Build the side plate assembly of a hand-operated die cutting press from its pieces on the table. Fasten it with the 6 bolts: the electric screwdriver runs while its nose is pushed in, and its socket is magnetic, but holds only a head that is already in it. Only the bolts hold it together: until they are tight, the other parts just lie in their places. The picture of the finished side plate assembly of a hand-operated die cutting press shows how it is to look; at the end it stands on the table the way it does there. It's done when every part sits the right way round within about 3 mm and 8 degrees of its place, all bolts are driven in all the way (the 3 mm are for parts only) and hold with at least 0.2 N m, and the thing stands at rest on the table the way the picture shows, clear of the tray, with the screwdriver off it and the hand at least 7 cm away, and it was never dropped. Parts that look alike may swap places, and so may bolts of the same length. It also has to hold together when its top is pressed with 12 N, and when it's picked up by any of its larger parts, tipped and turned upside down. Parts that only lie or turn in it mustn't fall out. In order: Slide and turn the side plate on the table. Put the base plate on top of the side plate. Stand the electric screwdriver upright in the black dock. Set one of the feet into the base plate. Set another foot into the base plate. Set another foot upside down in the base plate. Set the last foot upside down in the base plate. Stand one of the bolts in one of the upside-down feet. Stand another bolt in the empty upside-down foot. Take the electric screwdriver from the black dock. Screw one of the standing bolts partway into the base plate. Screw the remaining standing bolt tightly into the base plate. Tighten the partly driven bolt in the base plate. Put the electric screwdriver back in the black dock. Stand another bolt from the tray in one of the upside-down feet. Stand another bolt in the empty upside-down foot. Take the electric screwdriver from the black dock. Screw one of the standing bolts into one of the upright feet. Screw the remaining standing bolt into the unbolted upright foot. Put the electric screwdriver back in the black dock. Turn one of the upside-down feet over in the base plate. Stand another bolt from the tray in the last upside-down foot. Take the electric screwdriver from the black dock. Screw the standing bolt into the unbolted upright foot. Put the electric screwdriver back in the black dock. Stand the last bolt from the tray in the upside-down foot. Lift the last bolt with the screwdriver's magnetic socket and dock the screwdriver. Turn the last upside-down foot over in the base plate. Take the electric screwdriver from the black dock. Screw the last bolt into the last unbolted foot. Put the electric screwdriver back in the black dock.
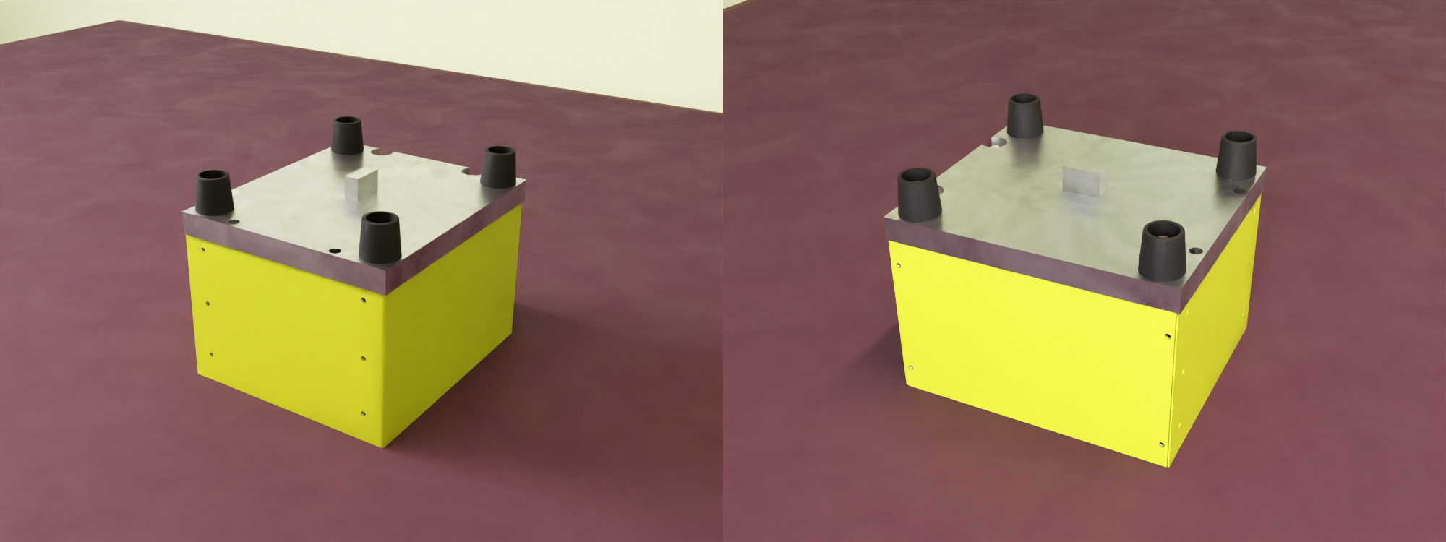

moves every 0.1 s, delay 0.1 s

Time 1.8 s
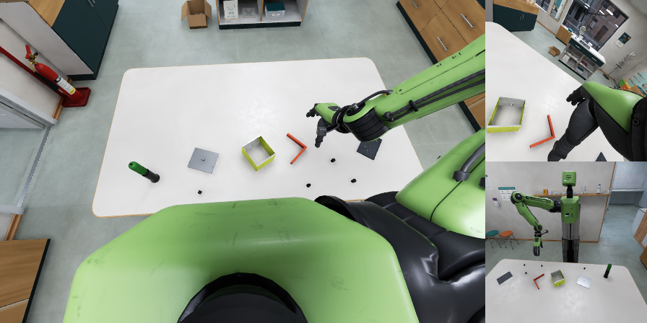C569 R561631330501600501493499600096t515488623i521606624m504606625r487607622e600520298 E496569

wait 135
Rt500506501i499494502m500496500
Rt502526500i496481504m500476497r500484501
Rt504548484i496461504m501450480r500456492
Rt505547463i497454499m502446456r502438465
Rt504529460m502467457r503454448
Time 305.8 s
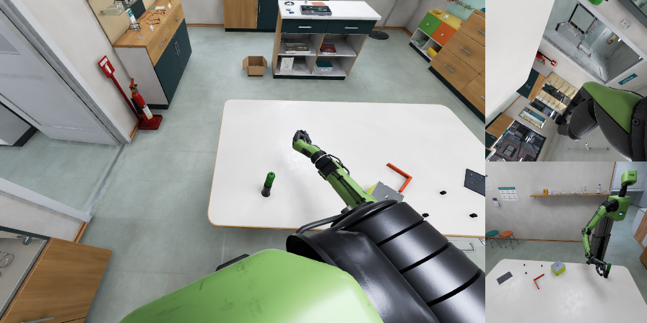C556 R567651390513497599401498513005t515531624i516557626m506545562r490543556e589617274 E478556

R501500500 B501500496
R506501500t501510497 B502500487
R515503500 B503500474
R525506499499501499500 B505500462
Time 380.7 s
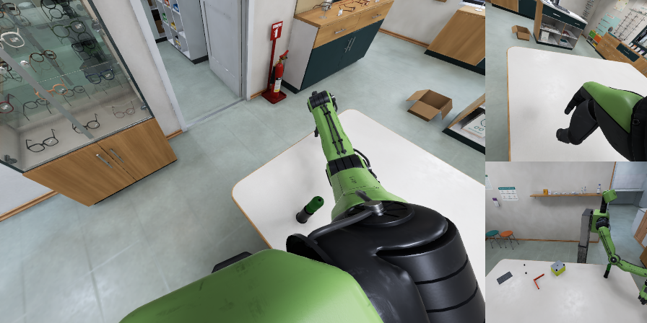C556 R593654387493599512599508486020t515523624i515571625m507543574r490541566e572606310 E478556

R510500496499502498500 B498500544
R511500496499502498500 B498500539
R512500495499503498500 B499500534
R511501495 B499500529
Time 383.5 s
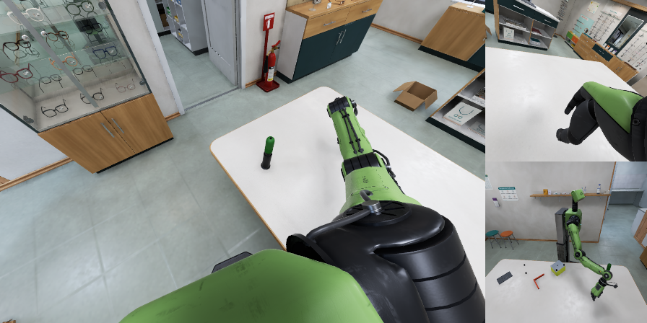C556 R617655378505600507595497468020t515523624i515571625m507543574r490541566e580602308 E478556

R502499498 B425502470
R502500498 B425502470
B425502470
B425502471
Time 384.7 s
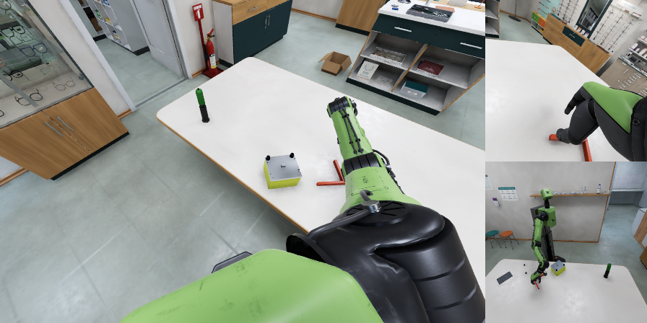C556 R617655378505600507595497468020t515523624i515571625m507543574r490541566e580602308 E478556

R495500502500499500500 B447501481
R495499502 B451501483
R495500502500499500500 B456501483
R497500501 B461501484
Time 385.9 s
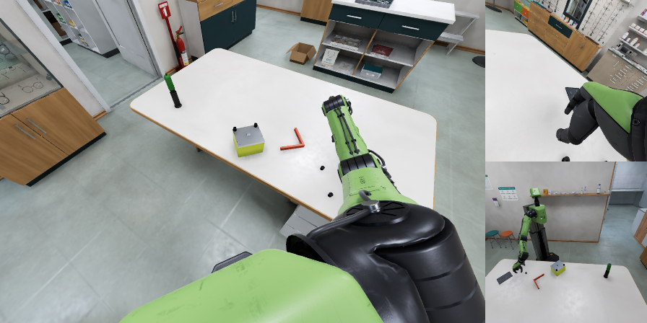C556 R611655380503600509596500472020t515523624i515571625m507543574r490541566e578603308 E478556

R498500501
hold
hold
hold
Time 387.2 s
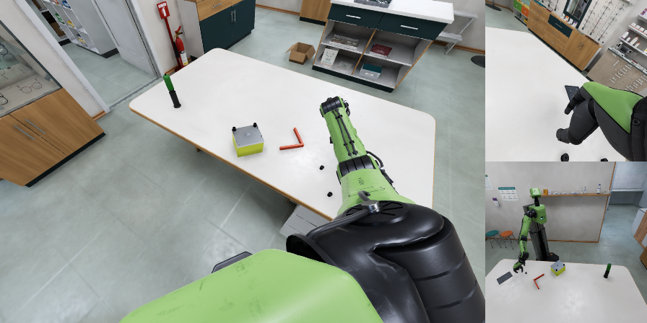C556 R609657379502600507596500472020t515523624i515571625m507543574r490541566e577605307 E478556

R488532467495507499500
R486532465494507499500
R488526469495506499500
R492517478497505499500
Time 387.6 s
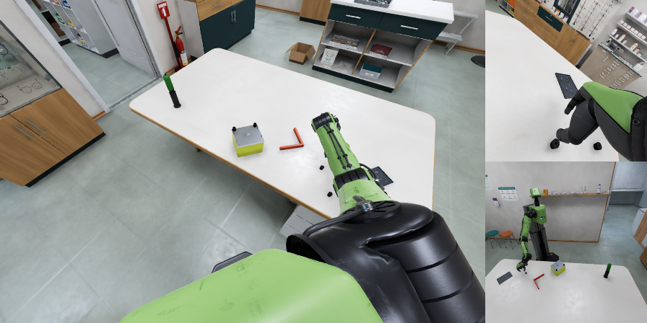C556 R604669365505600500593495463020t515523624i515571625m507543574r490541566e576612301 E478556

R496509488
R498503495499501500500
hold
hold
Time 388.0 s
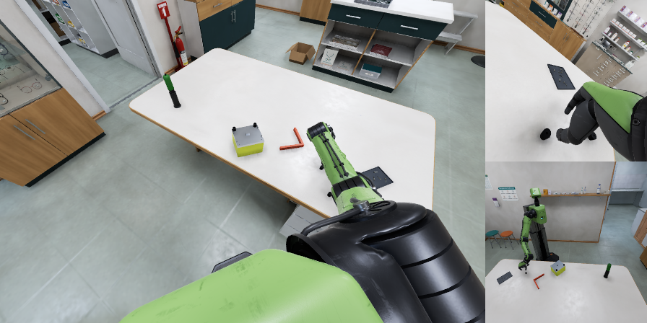C556 R602674359506600497591493459020t515523624i515571625m507543574r490541566e575615297 E478556

hold
hold
hold
R500500500
hold
hold
hold
hold
hold
hold
hold
R500500500
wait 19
R500500501500501500500
R499501502500504500500
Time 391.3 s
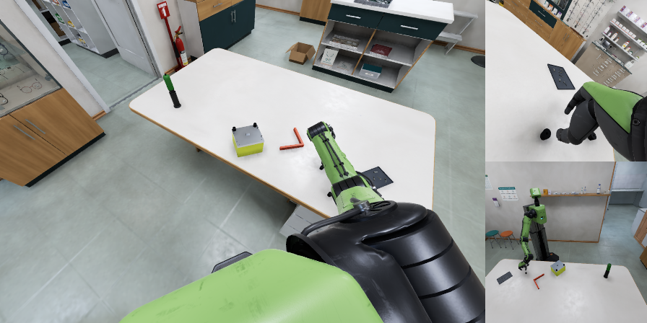C556 R602674359506600497591493459020t515523624i515571625m507543574r490541566e575615298 E478556

R498503505501508501500
R497505507501511502500
R496508509502510503500
R494511509502507503500
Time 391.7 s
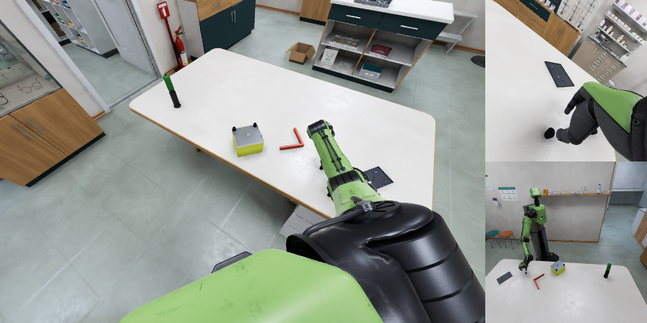C556 R601676361504600497586495450020t515523624i515571625m507543574r490541566e572613303 E478556

R495513507502504503500
R497513505502502503500
R499511503502500502500
R499508502
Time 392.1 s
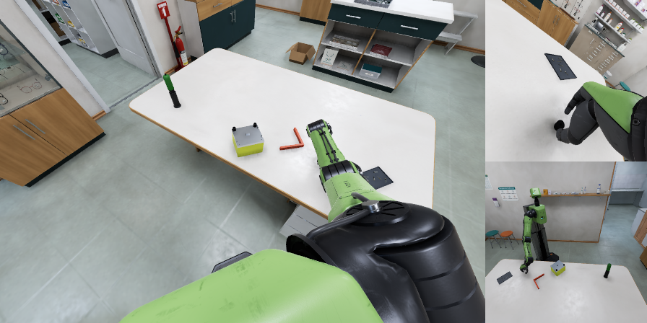C556 R599681364499600500582501443020t515523624i515571625m507543574r490541566e567610308 E478556

R500506501501499501500
R500504500
R500504500501499500500
R499503500
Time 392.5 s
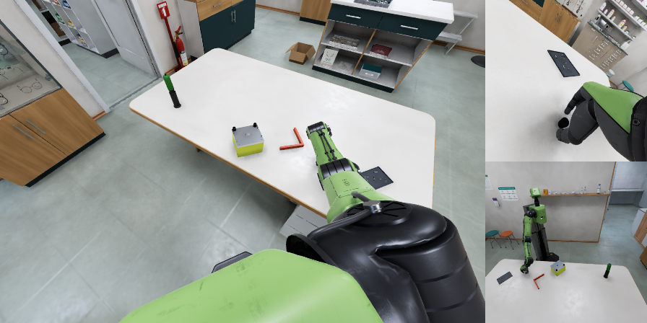C556 R599684365498600501583503444020t515523624i515571625m507543574r490541566e566610309 E478556

hold
hold
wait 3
Rt500504500i500497500
hold
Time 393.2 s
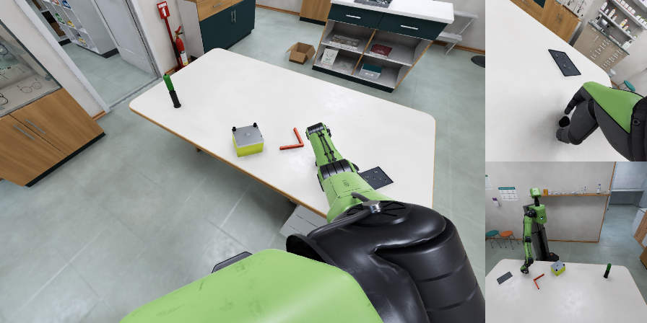C556 R599685365498600502583503445020t515523624i515571625m507543574r490541566e566610309 E478556

Rt500504500
Rt500504500i500497500
hold
Rt500503500i500497500
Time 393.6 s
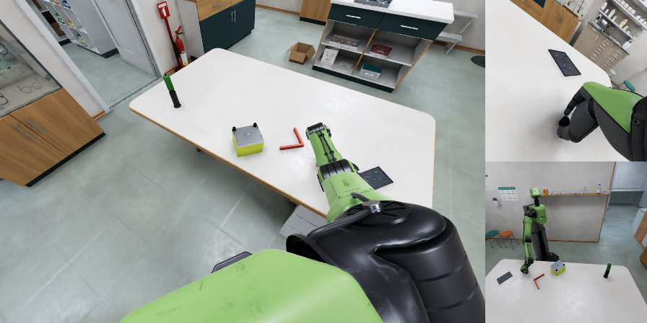C556 R599685365498600502583503445013t515528624i515568625m507543574r490541566e566610309 E478556

R500500500t500503500i500497500
Rt500503500
Rt500503500i500497500
Rt500503500i500497500
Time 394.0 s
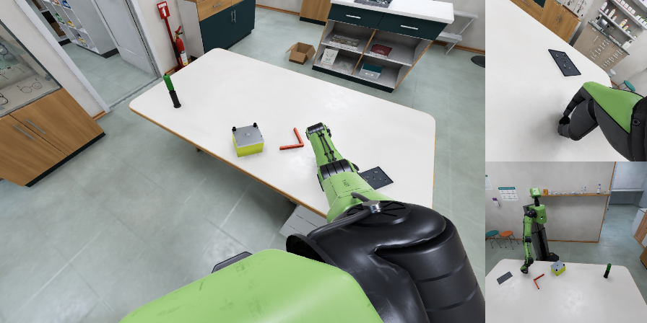C556 R599685365498600502583503445008t515532624i515565625m507543574r490541566e566610309 E478556

Rt500503500i500497500
Rt500499500i500499500
Rt500503499i500497499r500500499
Rt501508498i501493498m500500497r500500497
hold
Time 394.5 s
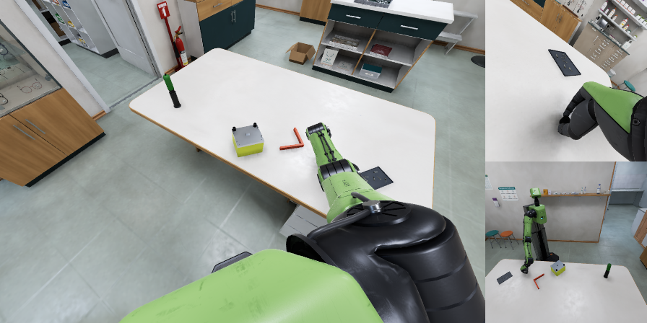C556 R599685365498600502583503445006t515532624i515563625m507543574r490541566e566610309 E478556

Rm500500497r500500497
Ri501493498m500500497r500500497
Rt500507498m500500497
Rm500500497r500500497
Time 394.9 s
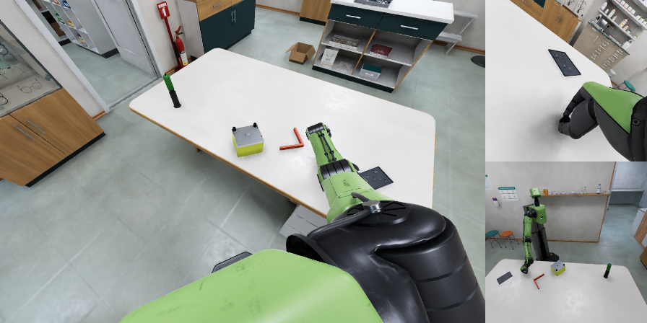C556 R599685365498600502583503445004t515534624i515563625m507544570r490541562e566610309 E478556

Rm500500497
Rm500500497r500501497
Rt501507498m500500497r500501497
Rm500500497
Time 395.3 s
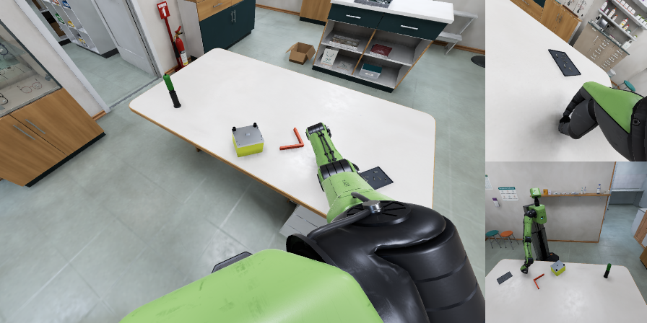C556 R599685365498600502583503445004t515534624i515563625m507544566r490541559e566610309 E478556

Rm500501498r500501498
hold
Rm499501499r500501499
hold
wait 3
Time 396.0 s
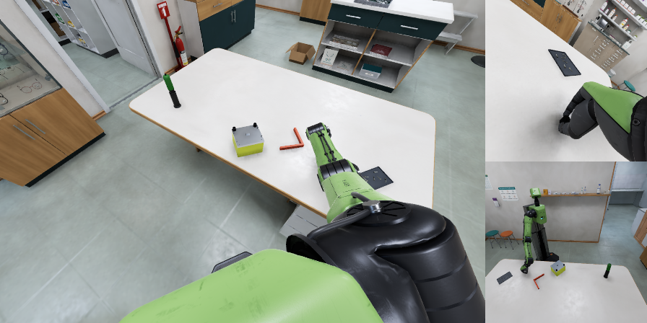C556 R599685365498600502583503445004t515534624i515563625m506545563r490543555e566610309 E478556

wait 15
R500499500
R500494500499500500500
R501488501499499499500
R505479503499497498500
R510472505499494498500
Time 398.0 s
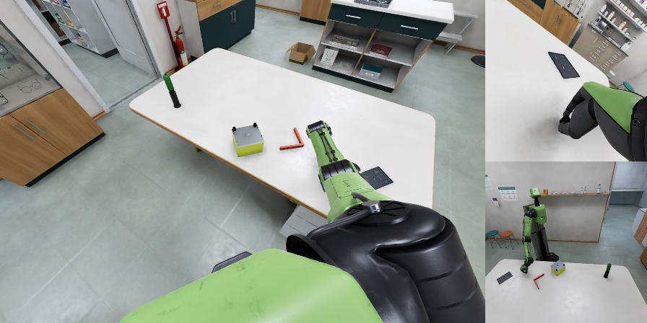C556 R599681365499600501584502446004t515534624i515563625m506545563r490543555e567610308 E478556

R515469510499490499500
R517471514499486500500
R517473517500483500500
R513476518500482500500
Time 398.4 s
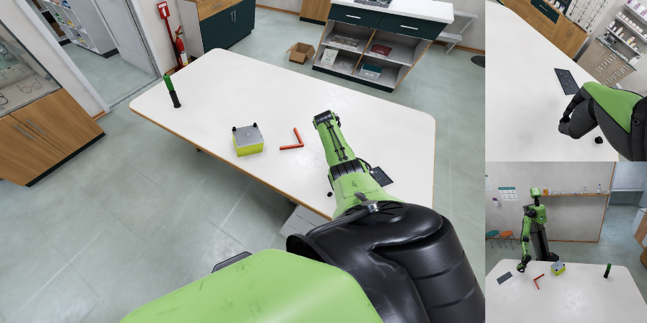C556 R606669370500600499592500460004t515534624i515563625m506545563r490543555e573608307 E478556

R508479518500481500500
R504482519500481500500
R498485518500482500500
R494487518501482500500
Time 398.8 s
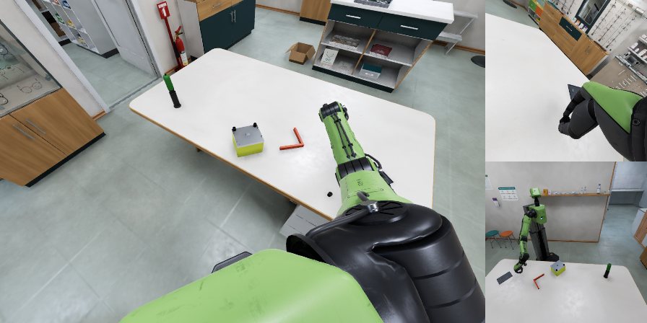C556 R609660378500600499599499487004t515534624i515563625m506545563r490543555e577606307 E478556

R490490517501482500500
R487492517500482500500
R483493517500481500500
R480494517500481500500
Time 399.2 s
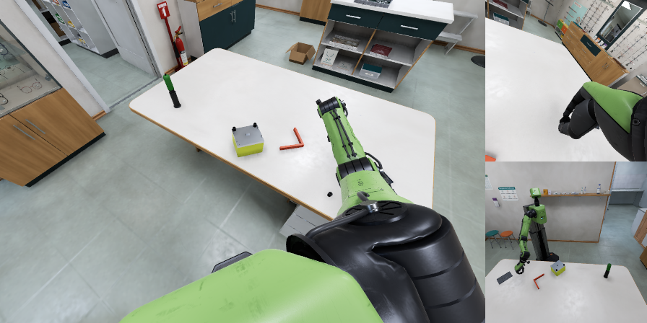C556 R604656385501600499599499514004t515534624i515563625m506545563r490543555e577605307 E478556

R476497515500482500500
R473498515501482500500
R472499514500482500500
R470500513500482500500
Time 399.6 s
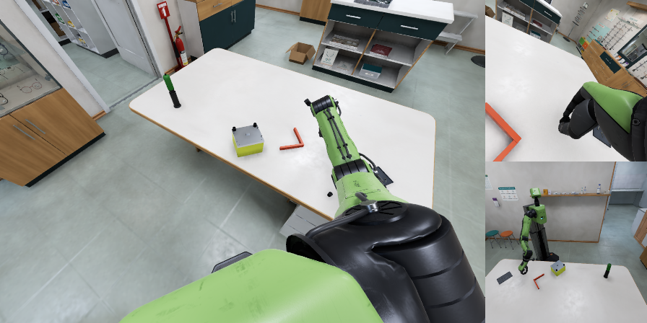C556 R594654392501600500591499541004t515534624i515563625m506545563r490543555e575607307 E478556

R466502512500482500500
R464503510500481500500
R461504509500481500500
R460504507500482500500
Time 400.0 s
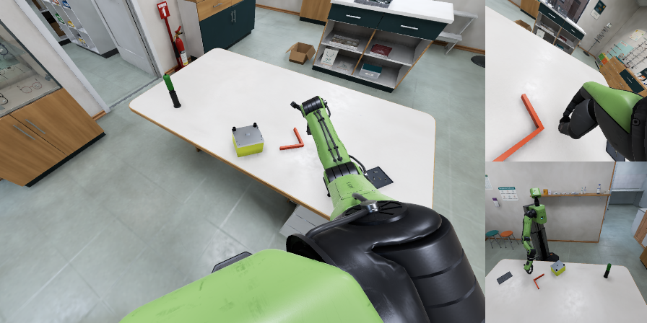C556 R580655397501600500577499564004t515534624i515563625m506545563r490543555e570610306 E478556

R458504506500482500500
R456504505500482500500
R453504504501482501500
R451503502500482501500
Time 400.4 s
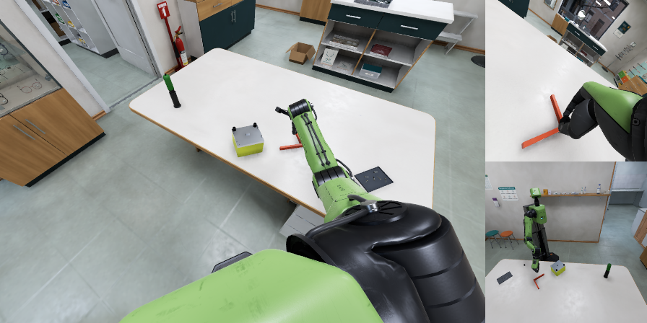C556 R562657399501600500557500582004t515534624i515563625m506545563r490543555e563614306 E478556

R449501500500481500500
R448500498500481500500
R446501495500482501500
R445500493500482501500
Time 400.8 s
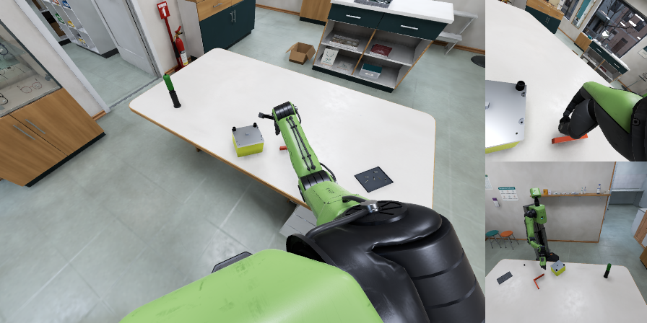C556 R541657399501600500532500595004t515534624i515563625m506545563r490543555e554619305 E478556

R446498491500482500500
R448497489500482500500
R449498487500483500500
R450498485500483500500
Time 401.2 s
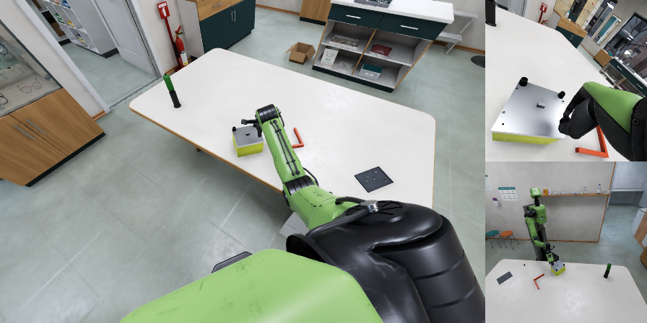C556 R518657395501600500506500600004t515534624i515563625m506545563r490543555e543622302 E478556

R453497484500484500500
R459496485500486500500
R470497488500490500500
R482498492500494500500
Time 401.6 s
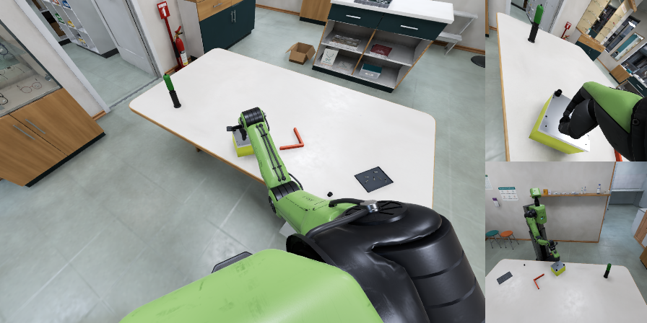C556 R500655389501600501483499599004t515534624i515563625m506545563r490543555e533624299 E478556

R491500496
hold
R499500500500500500500
hold
hold
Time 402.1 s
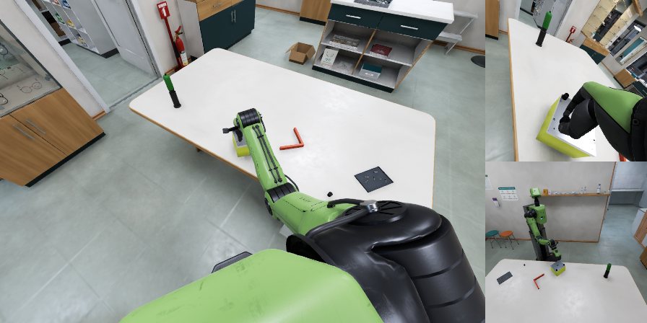C556 R497655387501600501480500598004t515534624i515563625m506545563r490543555e530625298 E478556

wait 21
R500502499
R500504497
R499508496
R499511495
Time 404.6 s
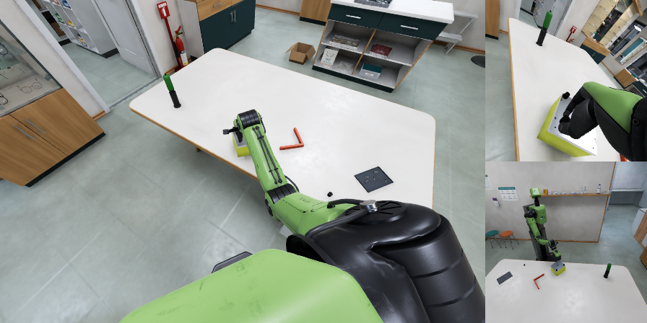C556 R497656386501600501479500598004t515534624i515563625m506545563r490543555e530625297 E478556

R499512495501499500500
R499510496
R499507498500500500500
R500504499
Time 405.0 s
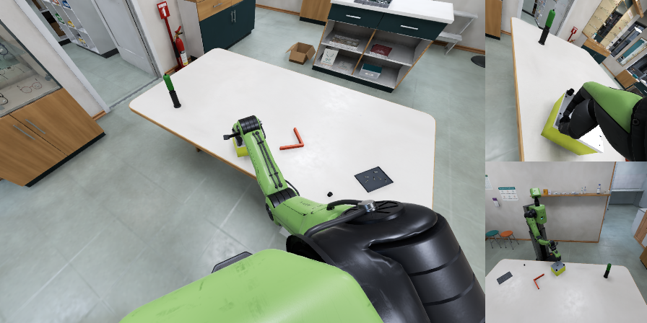C556 R496661385500600501478499598004t515534624i515563625m506545563r490543555e530627295 E478556

R500503499
hold
R500501500
hold
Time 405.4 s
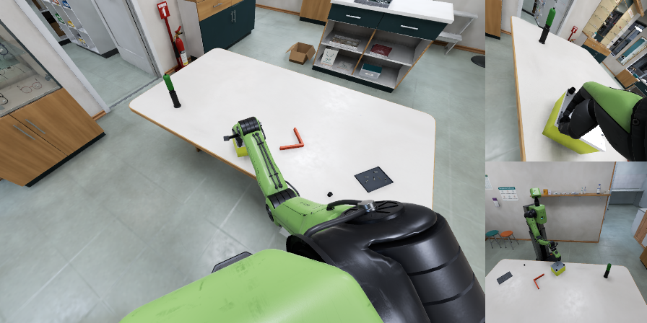C556 R497662385500600501479499598004t515534624i515563625m506545563r490543555e530627294 E478556

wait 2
Rt501506499i501494499
Rt500502500i500498500
Rt500499500i500501500
Rt500498500i500502500
Rt500497500i500503500
Rt500496500i500504500
Rt500492500i500505500m500500502r500498504
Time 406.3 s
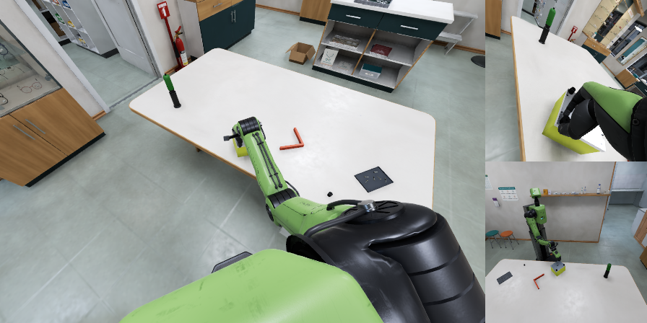C556 R497662385500600501479499598008t515532624i515565625m506545563r490543555e530627294 E478556

Rt500493500i500503500m500498507r500499505
Rt500495500i500502500m500499508r500500507
Rm500499507r500499506
R500499500m500499504r500499505
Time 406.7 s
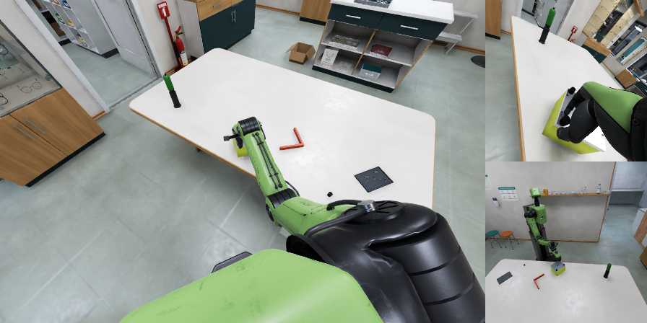C556 R497662385500600501479499598017t515525624i515570625m506543569r490542561e530627294 E478556

R499494500m500500502r500499503
R499486500m500500502
R499477500m500501502
R500470501500501500500
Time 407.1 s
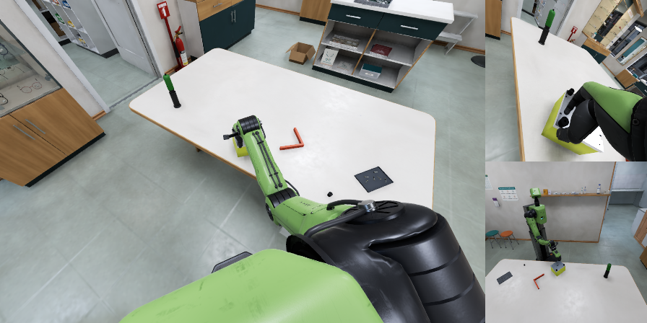C556 R496659385500600501479499598018t515524624i515570625m506543573r490540566e530627295 E478556

R500473501
R500481500
R500490499
R500496500
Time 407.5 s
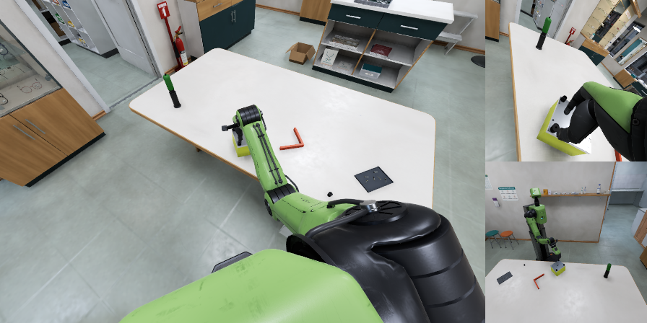C556 R496649385500600501480499598018t515524624i515570625m506543574r490540566e530625297 E478556

hold
hold
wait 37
R503501499500502500500
R507502497499504501500
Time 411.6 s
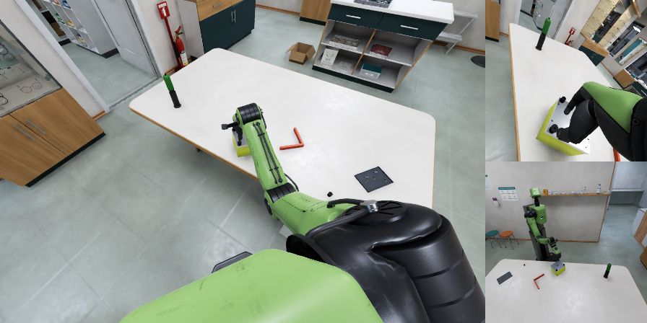C556 R496648385500600501480499598018t515524624i515570625m506543574r490540566e529625298 E478556

R513504496497508501500
R519506495495511502500t500499500
R524507492494514502500
R528508490494516502500
